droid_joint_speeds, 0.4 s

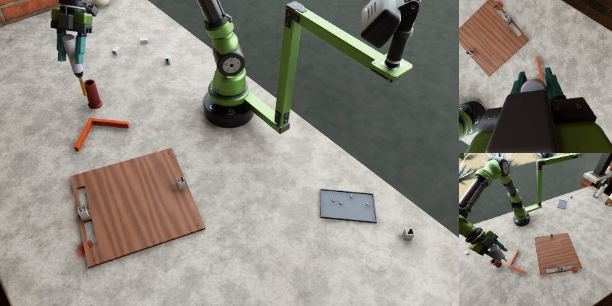R joints 26 14 -17 91 12 87 -121, 399 -194 277, 43 32 -84, 66 -74 6, 39. Camera 659 857 970, -41 -54 -74, -79 61 0

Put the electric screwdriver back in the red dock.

[0.39, 0.35, -0.22, -0.32, -0.01, 0.55, -0.63, 0.69]
